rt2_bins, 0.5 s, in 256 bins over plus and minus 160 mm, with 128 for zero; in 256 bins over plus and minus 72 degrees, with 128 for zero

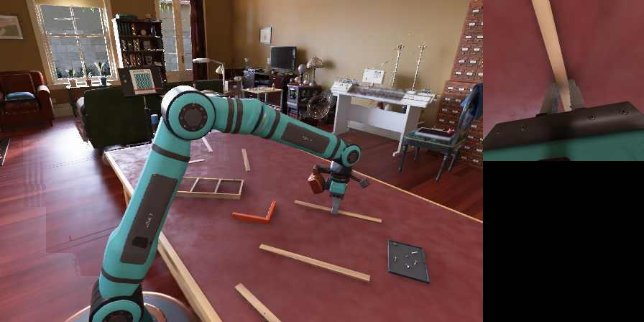R 607 -544 14, 1 0 -100, -100 5 -1, 20. Base. Camera -353 -579 578, 85 36 -38, 39 -92 0

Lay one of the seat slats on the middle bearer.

0 128 131 149 128 128 128 215 128 128 128
